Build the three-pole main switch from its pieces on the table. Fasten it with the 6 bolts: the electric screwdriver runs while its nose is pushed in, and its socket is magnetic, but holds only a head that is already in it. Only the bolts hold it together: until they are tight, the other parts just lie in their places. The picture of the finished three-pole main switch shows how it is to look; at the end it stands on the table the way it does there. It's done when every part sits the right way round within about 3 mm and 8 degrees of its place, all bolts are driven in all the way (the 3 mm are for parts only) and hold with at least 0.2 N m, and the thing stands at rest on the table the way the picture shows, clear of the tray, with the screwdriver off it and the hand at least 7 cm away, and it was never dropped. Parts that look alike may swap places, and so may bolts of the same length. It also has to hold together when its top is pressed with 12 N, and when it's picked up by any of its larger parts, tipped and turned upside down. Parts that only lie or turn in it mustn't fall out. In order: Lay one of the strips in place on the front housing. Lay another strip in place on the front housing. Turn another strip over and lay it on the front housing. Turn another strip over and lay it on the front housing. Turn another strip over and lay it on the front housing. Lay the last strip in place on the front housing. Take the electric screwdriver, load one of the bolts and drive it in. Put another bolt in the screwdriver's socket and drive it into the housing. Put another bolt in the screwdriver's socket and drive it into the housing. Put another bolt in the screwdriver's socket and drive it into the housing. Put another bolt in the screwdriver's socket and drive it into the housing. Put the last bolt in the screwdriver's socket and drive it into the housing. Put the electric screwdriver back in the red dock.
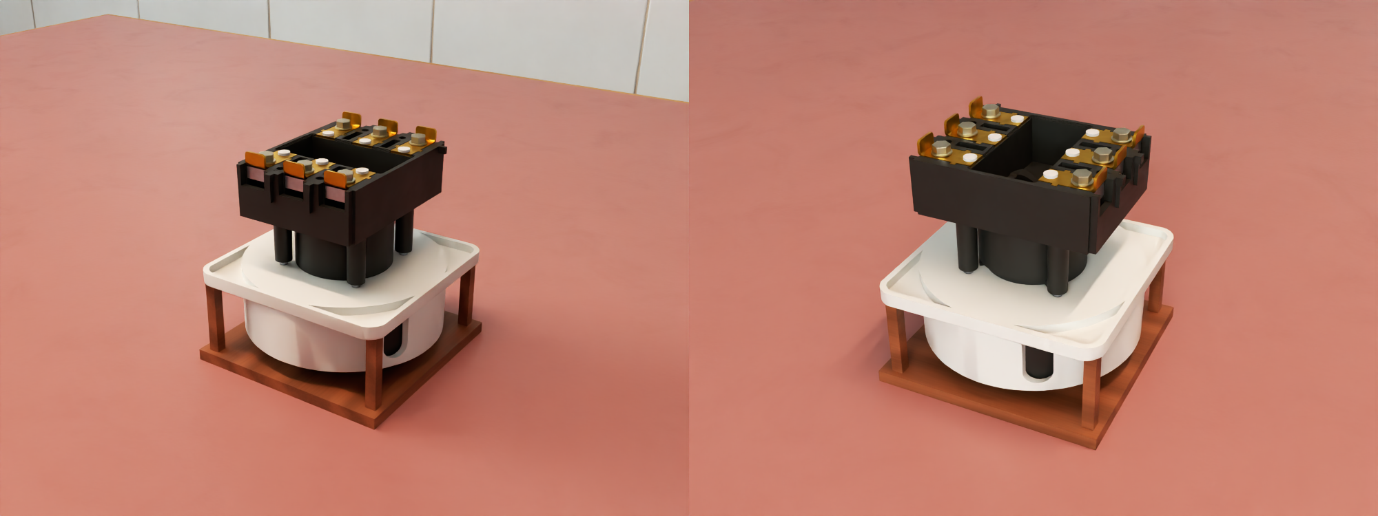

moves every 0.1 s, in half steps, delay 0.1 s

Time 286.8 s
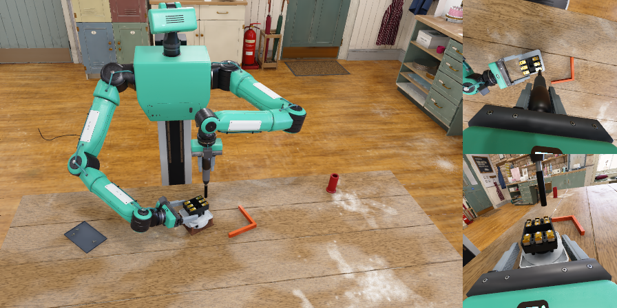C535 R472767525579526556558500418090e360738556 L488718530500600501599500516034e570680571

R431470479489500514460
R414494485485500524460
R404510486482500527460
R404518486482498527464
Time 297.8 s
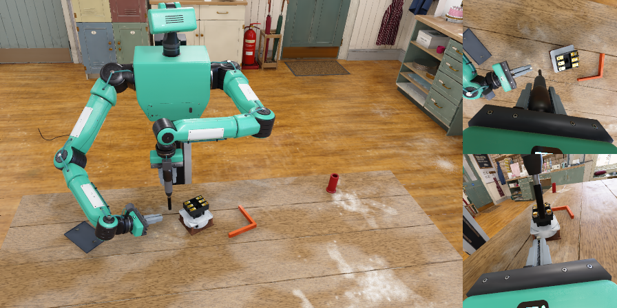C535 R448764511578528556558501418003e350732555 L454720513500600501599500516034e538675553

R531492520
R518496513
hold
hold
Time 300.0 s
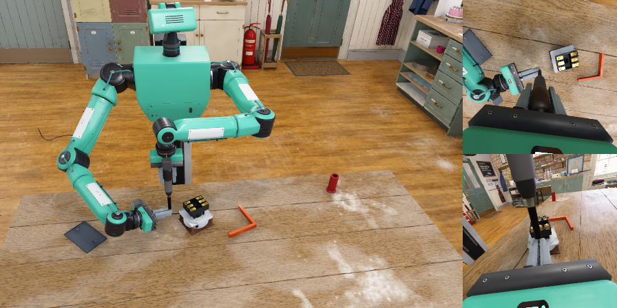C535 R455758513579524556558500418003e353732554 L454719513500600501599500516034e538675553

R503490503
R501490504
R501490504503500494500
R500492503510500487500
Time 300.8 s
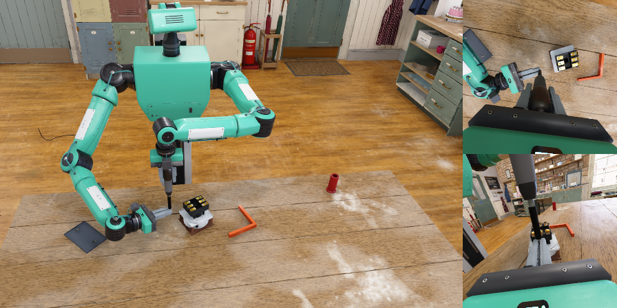C535 R455756513581510557557500418003e355735556 L454719513500600501599500516034e538675553

R501500504501500496500
R501506504
R500508503
hold
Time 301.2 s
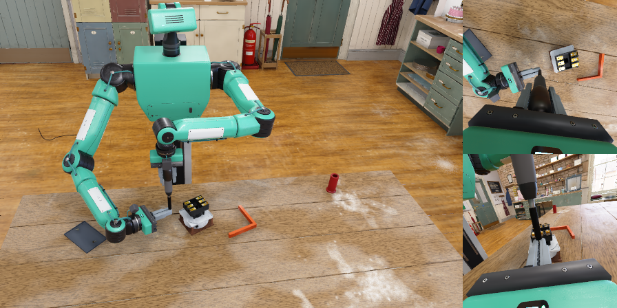C535 R455757513582507557557500418002e356736556 L454720513500600501599500516034e538675553

R500502503
hold
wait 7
R500500503499500501540
R500500503499500501540
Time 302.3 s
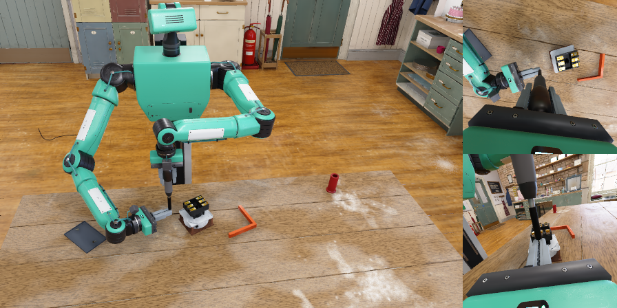C535 R455758513582507557557500418002e357737556 L454720513500600501599500516034e538676553

R500498503500500500540
R501496501500500500540
R501498501500500500540
R503498503500500500524
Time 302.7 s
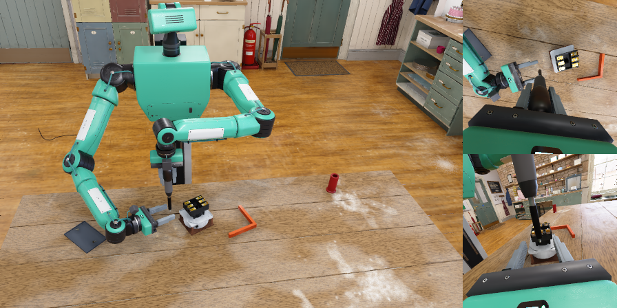C535 R455758513582507557557500418066e356737556 L454720513500600501599500516034e538675553

hold
hold
L503496506
R507504507497500503500 L509494511
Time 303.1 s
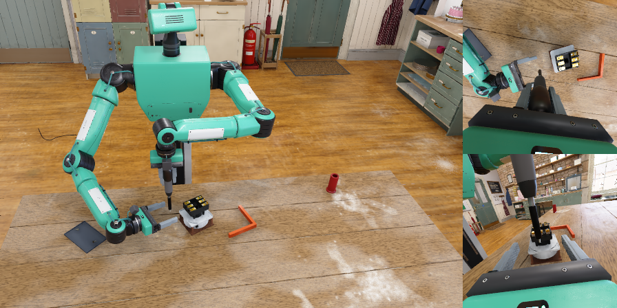C535 R455758513582507557557500418090e357737556 L454720513500600501599500516034e538675553

R518512515496500507500 L517494520
R534522525490500513500 L530492535
R545532534489498517500 L540492551500502500500
R550534538489498517500 L547494555
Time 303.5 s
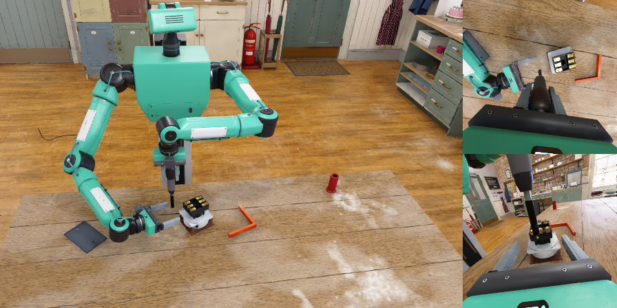C535 R459761516581513557558500418090e357737557 L458720517500600501599500516034e542675555

R551530539489500514500 L547496552
R548522537493500510500 L538502544
R545514534497500506500 L528506534
R544508532 L516512521
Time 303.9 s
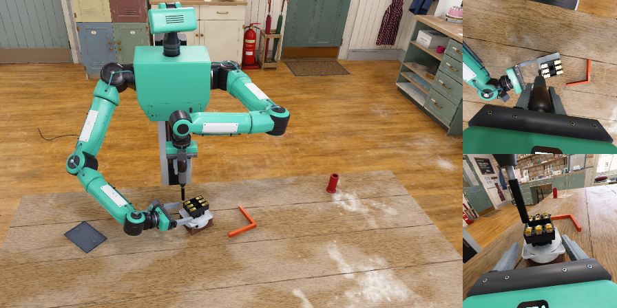C535 R469768524579525557558500419090e360738557 L467720527500600501599500515034e553676560

R541504529 L506514511
R533502524
R521500518 L499500501
hold
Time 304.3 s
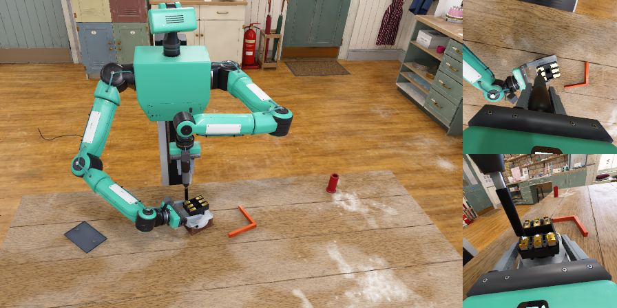C535 R478769529578526556558501419090e364740557 L469723530500600501599500515034e555678561

R503498506
hold
R501498501499500501460
R500498500499500501460
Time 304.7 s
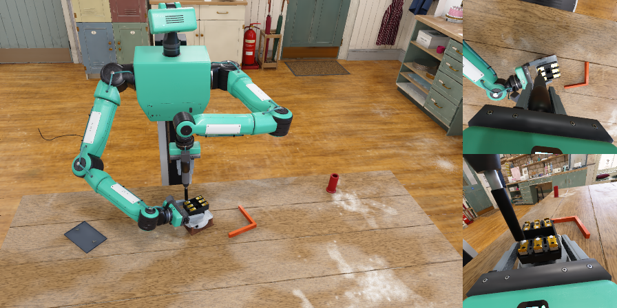C535 R479769530578526556558501419090e365741558 L469723529500600501599500515034e555678561

R499498501499500499460
R499498501500500500460
R500498503500500500490
R500498503500500500490
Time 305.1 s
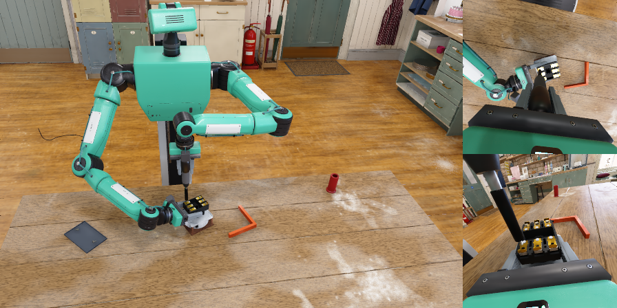C535 R479769530578527556558501419066e365740557 L469723529500600501599500515034e555678561

R500498503500500500490
hold
hold
hold
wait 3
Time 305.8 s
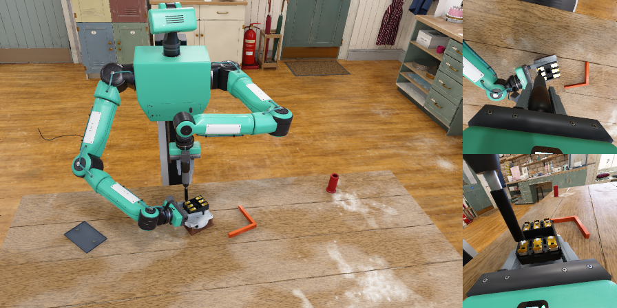C535 R479769530578527556558500419066e365740557 L469723529500600501599500515034e555678561

hold
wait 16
L500498503
L500500503
L500502503
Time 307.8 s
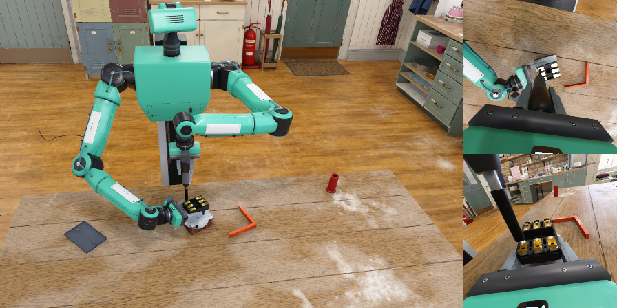C535 R479769530578527556558501419066e365740557 L469723529500600501599500515034e555678561

L500504503
L500504503
L500502503
L500502503
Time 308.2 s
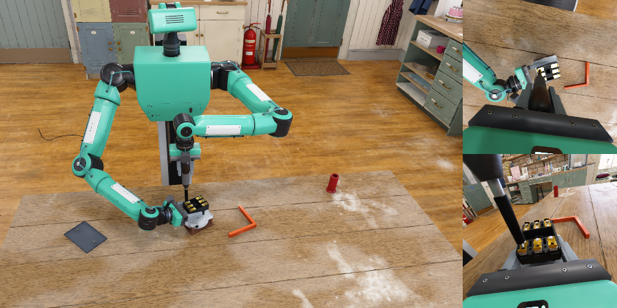C535 R479769530578527556558501419066e365740557 L469724530500600501599500515034e555679561

L500504503
hold
hold
hold
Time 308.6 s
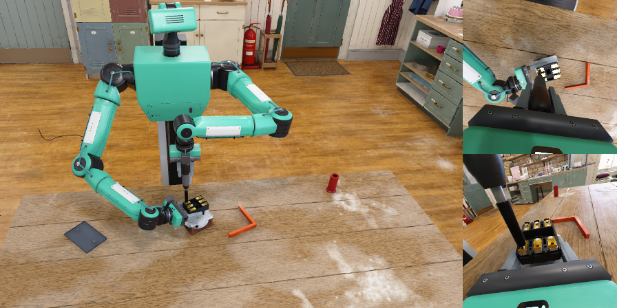C535 R479769530578527556558501419066e365740557 L469725530500600501599500515034e556679561

hold
hold
L499498501
L499500501
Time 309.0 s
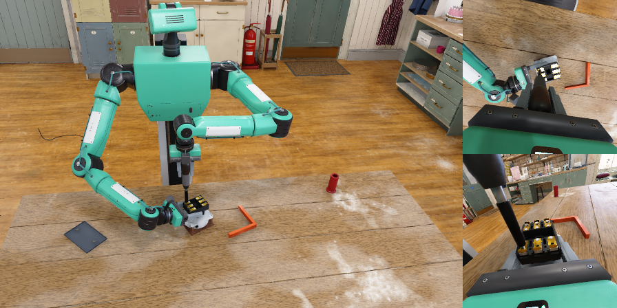C535 R479769530578527556558501419066e365740557 L469725530500600501599500515034e556679561

L497504503
L499506504
L500508503
L500508503
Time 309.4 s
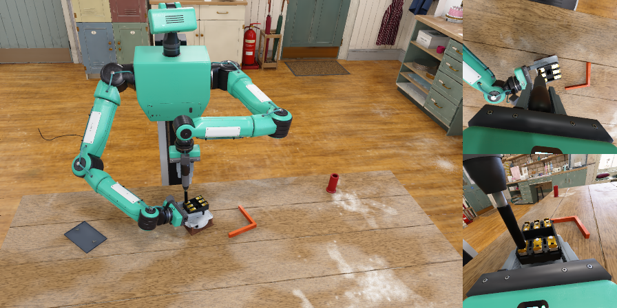C535 R479769530578527556558500419066e365740557 L469726530500600501599500515034e555680561

hold
L499506501
hold
L500506503
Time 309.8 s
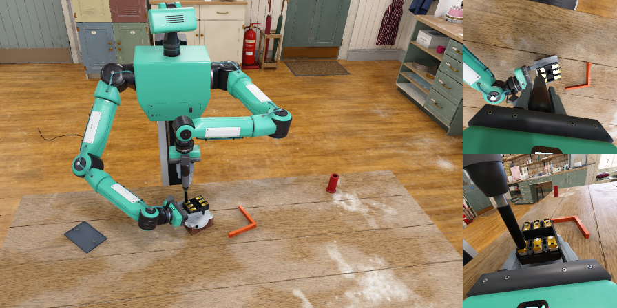C535 R479769530578527556558500419066e365740557 L468727529500600501599499515034e555680561

hold
L500506503
hold
hold
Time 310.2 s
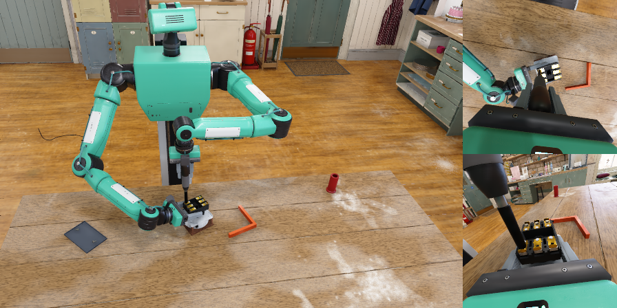C535 R479769530578527556558500419066e365740557 L468727530500600501599500515034e555680561

L500506503
hold
L500506503
hold
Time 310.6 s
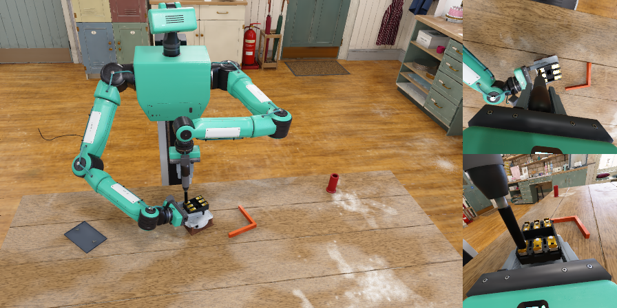C535 R479769530578527556558500419066e365740557 L468727530500600501599500515034e555681561

L500506503
hold
L500506503
hold
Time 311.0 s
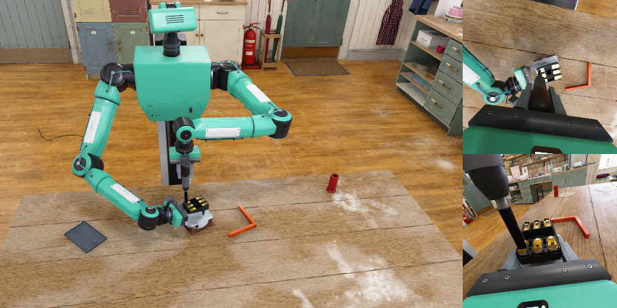C535 R479769530578527556558500419066e365740557 L468727530500600501599500515034e555681561

L499506501
hold
L500506503
L500506503
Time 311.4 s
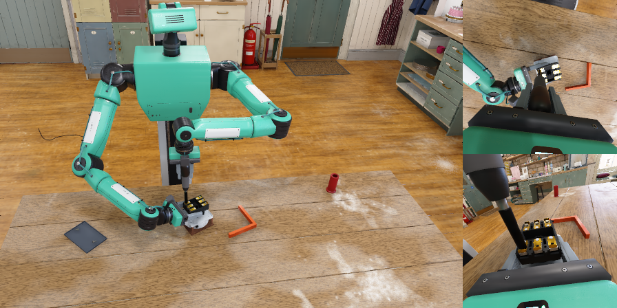C535 R479769530578527556558500419066e365740557 L468728529501600501599499515034e555681561

hold
hold
hold
L500506503
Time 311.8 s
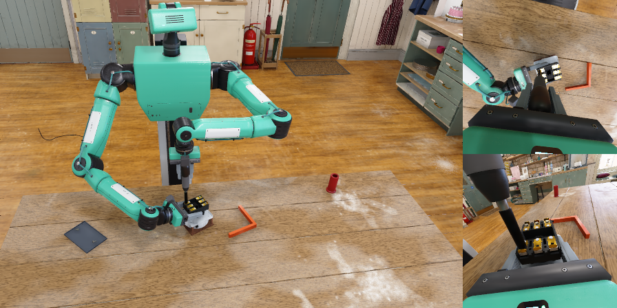C535 R479769530578527556558500419066e365740557 L468728529500600501599499515034e555681561

hold
hold
hold
L499506501
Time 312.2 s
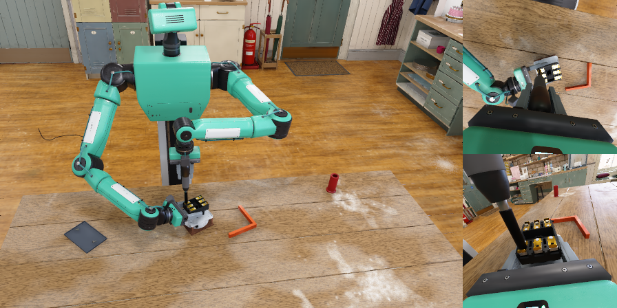C535 R479769530578527556558500419066e365740557 L469728530500600501599500516034e555681561

hold
hold
hold
hold
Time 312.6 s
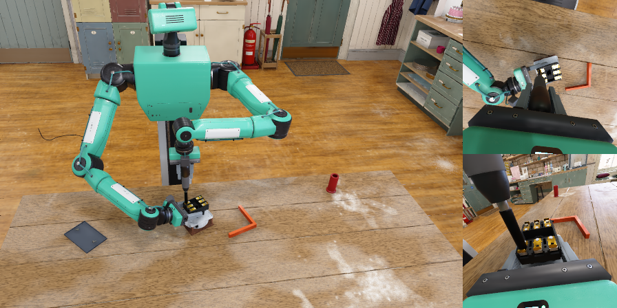C535 R479769530578527556558500419066e365740557 L468728529500600501599499516034e555681561

hold
L499506504
hold
hold
L499506501500500500500
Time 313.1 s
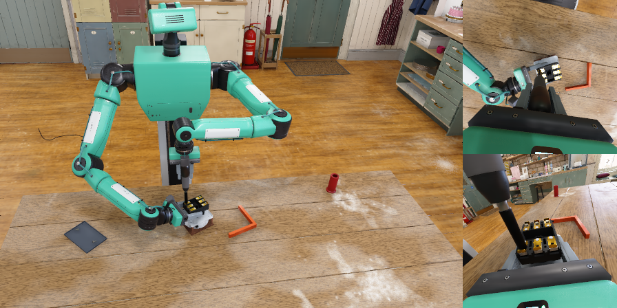C535 R479769530578527556558500419066e365740557 L468728530501600501599499516034e555681561

hold
hold
L500506503
Le500520503
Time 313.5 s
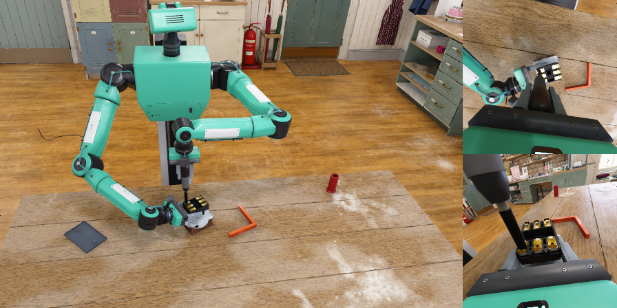C535 R479769530578527556558500419066e365740557 L468728529501600501599499516034e555681561

hold
hold
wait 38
L500504503
L500498503
